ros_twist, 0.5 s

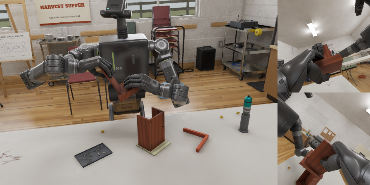R 411 -97 351, -11 65 -75, -13 74 66, 0, tips 15 39 123, 16 55 124, 4 54 124, -13 52 122, -27 53 109. L 414 -4 285, -43 -81 -40, -9 48 -87, 44, tips 15 -17 124, 21 -76 125, 4 -77 125, -12 -77 122, -27 -79 109. Base. Camera 1331 -71 654, -91 10 -40, 13 99 -5

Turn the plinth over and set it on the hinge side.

right_twist: {linear: {x: 0.000, y: 0.000, z: 0.000}, angular: {x: 0.00, y: 0.00, z: 0.00}}
right_gripper: {position: 0.000}
right_thumb: {thumb_x: 0.000, thumb_y: 0.000, thumb_z: 0.000}
right_index: {index_x: 0.000, index_y: 0.000, index_z: 0.000}
right_middle: {middle_x: 0.000, middle_y: 0.000, middle_z: 0.000}
right_ring: {ring_x: 0.000, ring_y: 0.000, ring_z: 0.000}
right_little: {little_x: 0.000, little_y: 0.000, little_z: 0.000}
left_twist: {linear: {x: -0.001, y: -0.002, z: -0.001}, angular: {x: 0.00, y: 0.00, z: 0.00}}
left_gripper: {position: 0.038}
left_thumb: {thumb_x: 0.001, thumb_y: -0.014, thumb_z: -0.001}
left_index: {index_x: -0.001, index_y: 0.006, index_z: 0.000}
left_middle: {middle_x: 0.000, middle_y: 0.005, middle_z: 0.001}
left_ring: {ring_x: 0.000, ring_y: 0.010, ring_z: 0.000}
left_little: {little_x: 0.001, little_y: 0.010, little_z: 0.000}
cmd_vel: {linear: {x: 0.000, y: 0.000}, angular: {z: 0.000}}
